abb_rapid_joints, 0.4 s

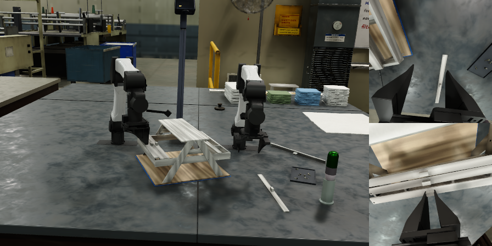R joints 23 22 78 80 90 90, 382 -113 124, 0 1 -100, 92 39 0, 17. L joints 1 25 76 79 90 1, 398 295 111, -1 1 -100, 0 100 1, 75. Camera 1751 82 589, -96 -3 -27, -4 100 3
T_ROB_R: MoveAbsJ [23.2,21.5,78.2,80.1,89.7,90.4], vmax, fine, tool0;
T_ROB_R: g_MoveTo 16.8;
T_ROB_L: MoveAbsJ [0.9,25.2,76.0,79.4,90.3,0.7], vmax, fine, tool0;
T_ROB_L: g_MoveTo 75.0;

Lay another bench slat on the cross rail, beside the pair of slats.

T_ROB_R: MoveAbsJ [23.6,21.5,79.6,79.2,90.0,90.9], vmax, fine, tool0;
T_ROB_R: g_MoveTo 13.1;
